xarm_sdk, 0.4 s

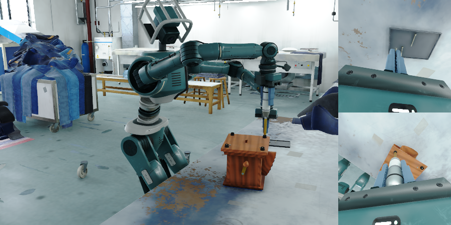R 586 -185 317, 3 3 -100, 77 -64 0, 31. L 518 234 68, 1 -5 -100, 100 -3 1, 2. Base. Camera 816 -1626 623, -41 88 -24, 91 42 -2
right.set_servo_cartesian([586.1, -184.5, 317.3, 179.8, -2.8, 50.0])
right.set_gripper_position(240)
left.set_servo_cartesian([517.5, 234.4, 68.5, 179.3, 3.0, 88.1])
left.set_gripper_position(17)
base.move(0.0, 0.0, 0.0)

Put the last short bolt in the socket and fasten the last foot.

right.set_servo_cartesian([586.0, -184.0, 311.1, 179.8, -2.8, 50.0])
right.set_gripper_position(0)
left.set_servo_cartesian([519.5, 187.6, 91.1, 172.0, 12.7, 57.8])
left.set_gripper_position(38)
base.move(0.0, -0.2, 0.0)
